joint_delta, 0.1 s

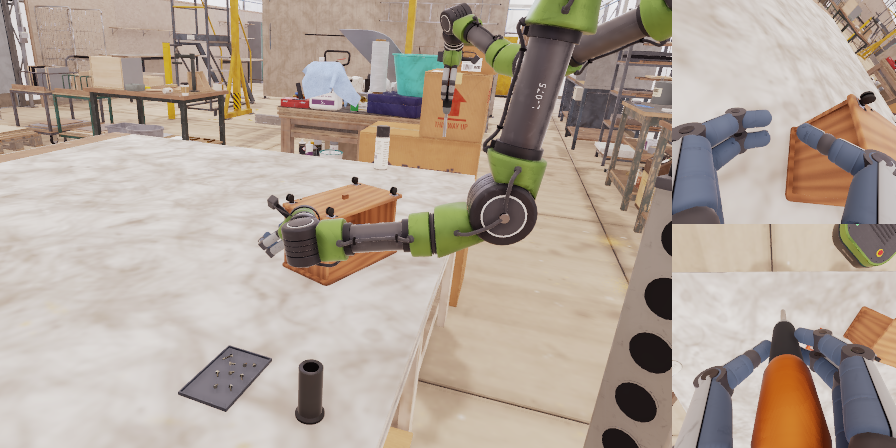R joints 3 59 58 -26 -87 -141, 799 -312 416, -2 3 -100, -68 74 3, 19, tips 0 -19 144, 12 19 146, -12 16 146. L joints 46 -1 80 90 -75 31, 557 424 151, 88 5 -47, 30 -83 47, 24, tips 0 21 130, 12 -20 131, -12 -20 131. Torso joints 715. Base. Camera -368 867 565, 78 -51 -35, -54 -84 4

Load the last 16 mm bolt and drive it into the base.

R494500505494495501485t500518493i500484493m500484494 L506505491502494497501t500501500i500500500m500500500 B503494494
